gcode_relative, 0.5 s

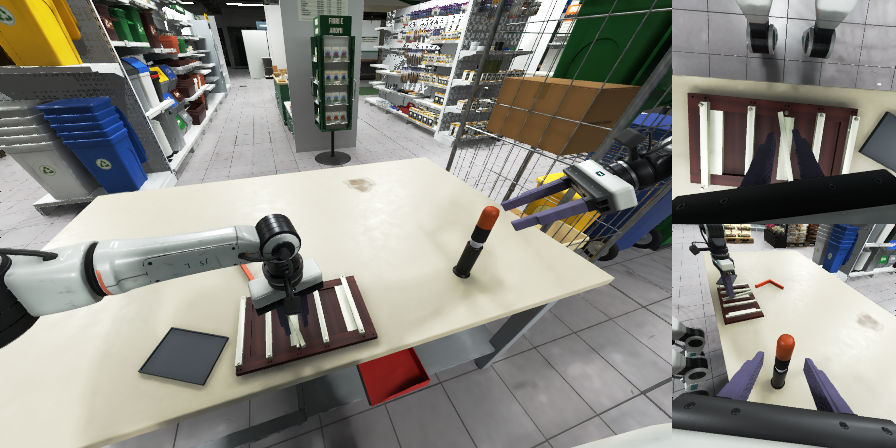R 456 -548 224, 40 64 -65, 85 -53 0, 70. L 432 -8 41, -1 0 -100, -22 98 0, 30. Base. Head -16 38. Camera 153 -24 535, 76 -22 -61, -28 -96 0

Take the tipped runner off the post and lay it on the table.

T2 G91 G1 X-0.7 Y-0.2 Z-3.2 A0.2 B0.0 C0.0 S30.1
